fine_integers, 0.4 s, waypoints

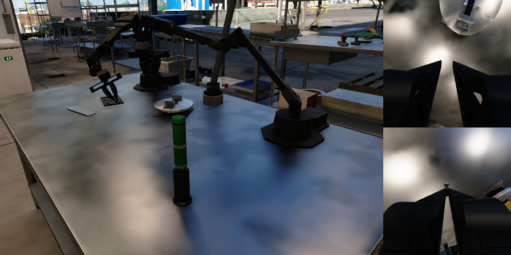R 409 -215 54, -25 36 -90, -93 17 33, 3. L 361 34 194, 0 0 -100, -71 71 0, 18. Camera 915 945 438, -58 -71 -40, -77 64 -3
40863,-21529,5423,-18779,23821,7057,287,36114,3350,19397,12017,-28996,-44,1770

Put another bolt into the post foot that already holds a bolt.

41232,-16400,6541,-13306,27878,9934,0,36113,3349,19372,12019,-29002,-38,1769
